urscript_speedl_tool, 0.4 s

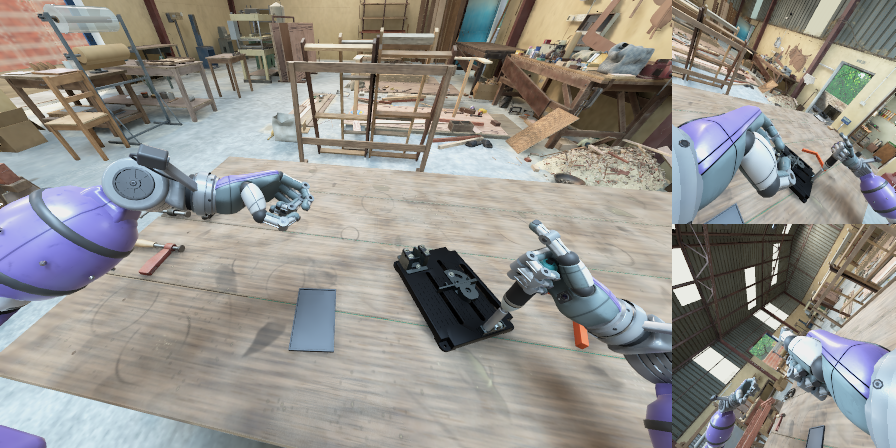R 252 267 200, -99 -13 0, 1 -14 99, 0, tips 54 100 78, 22 37 60, 5 33 58, -11 30 53. L -49 232 274, 82 42 -40, -46 4 -89, 5, tips 18 -33 106, 18 -62 108, 6 -43 74, -10 -40 66. Base. Head 10 42. Camera 518, 0 67 74, 100 0 0

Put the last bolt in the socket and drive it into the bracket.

speedl(in_tool([-0.004, 0.000, 0.001, 0.00, 0.00, 0.00]), a=5) # right
rq_move(255) # right
set_thumb([0.000, 0.000, 0.000]) # right
set_index([0.000, 0.000, 0.000]) # right
set_middle([0.000, 0.000, 0.000]) # right
set_ring([0.000, 0.000, 0.000]) # right
speedl(in_tool([0.000, 0.000, 0.000, 0.00, 0.00, 0.00]), a=5) # left
rq_move(241) # left
set_thumb([0.000, 0.000, 0.000]) # left
set_index([0.000, 0.000, 0.000]) # left
set_middle([0.000, 0.000, 0.000]) # left
set_ring([0.000, 0.000, 0.000]) # left
set_base([0.000, 0.000, 0.000])
set_head([0.00, 0.00])
